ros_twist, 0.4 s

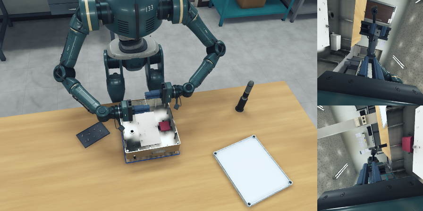R 446 -5 955, 2 100 0, 0 0 -100, 12. L 366 10 955, -1 -100 -1, 0 -1 100, 12. Base. Camera 1214 -155 1978, -60 16 -79, 21 98 4

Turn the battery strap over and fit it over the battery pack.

right_twist: {linear: {x: 0.000, y: 0.000, z: 0.000}, angular: {x: 0.00, y: 0.00, z: 0.00}}
right_gripper: {position: 0.000}
left_twist: {linear: {x: 0.000, y: 0.000, z: 0.000}, angular: {x: 0.00, y: 0.00, z: 0.00}}
left_gripper: {position: 0.023}
cmd_vel: {linear: {x: 0.000, y: 0.000}, angular: {z: 0.000}}
